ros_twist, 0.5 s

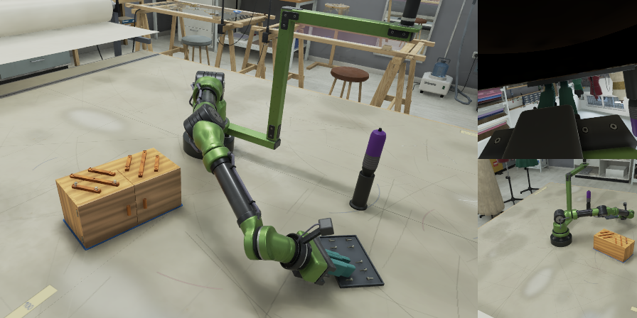R 281 550 781, -63 63 -45, -71 -71 0, 11. Camera 879 607 1348, -75 -42 -51, -52 85 6

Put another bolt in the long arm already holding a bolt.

twist: {linear: {x: 0.000, y: 0.000, z: -0.001}, angular: {x: 0.00, y: 0.00, z: 0.01}}
gripper: {position: 0.000}
